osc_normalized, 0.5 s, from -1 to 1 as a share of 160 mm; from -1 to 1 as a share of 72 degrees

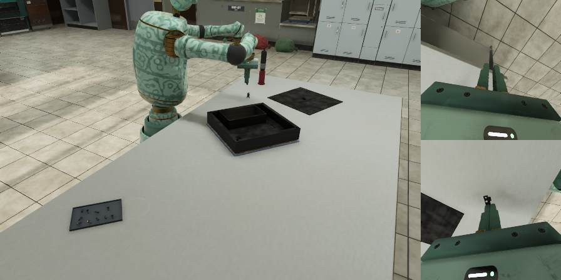R 485 -158 882, 0 0 -100, -97 25 0, 0. L 526 324 872, 0 0 -100, 42 91 0, 10. Base. Camera 85 -1697 1407, 11 86 -50, 99 -13 0

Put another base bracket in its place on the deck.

[0.091, -0.651, -0.012, 0.003, 0.000, 0.095, 1.00, 0.000, 0.000, 0.000, 0.000, 0.000, 0.000, 0.82, 0.000, 0.000, 0.000]
